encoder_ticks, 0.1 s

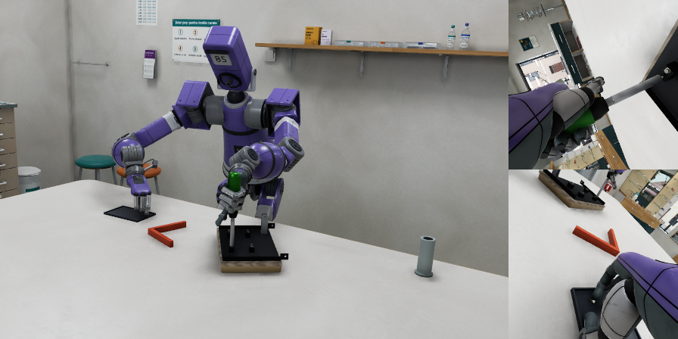R joints 76 47 -48 100 64 -55 -5, 570 -145 762, 7 7 -100, 72 69 10, 13, tips 18 25 105, 18 62 108, 6 43 74, -10 40 66. L joints 102 22 -47 47 10 -38 -38, 841 310 918, 59 73 -34, -75 65 10, 0, tips 66 -95 79, 21 -31 72, 5 -28 60, -11 -25 54. Torso joints 312. Base. Camera 2004 725 1324, -92 -31 -23, -33 94 4
2917,2580,1497,3188,2772,1419,1994,13,18,25,105,18,62,108,6,43,74,-10,40,66,3206,2298,1511,2585,2157,1614,1621,0,66,-95,79,21,-31,72,5,-28,60,-11,-25,54,312,0,0,2048

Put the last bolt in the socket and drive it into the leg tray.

2908,2581,1496,3185,2771,1430,1989,16,18,22,106,18,62,108,6,43,74,-10,41,66,3201,2293,1510,2579,2146,1620,1628,0,65,-95,80,22,-31,66,5,-32,59,-11,-29,51,312,0,0,2048
